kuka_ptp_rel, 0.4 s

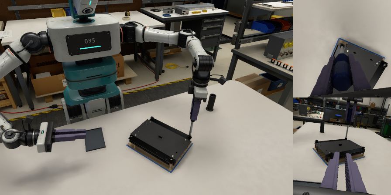R joints 27 62 -55 96 -24 49 -108, 427 -131 167, 17 98 -15, 99 -17 0, 14. L joints 90 50 -89 76 -90 91 -94, 543 353 197, 0 0 -100, 86 -50 0, 29. Torso joints 387. Base. Camera 1091 -165 782, -74 37 -57, 43 90 2

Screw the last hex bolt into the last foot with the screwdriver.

L: PTP_REL {A1 -0.35, A2 0.18, A3 -0.08, A4 0.40, A5 -0.13, A6 -0.39, A7 0.21}
L: GRIP(0.0)
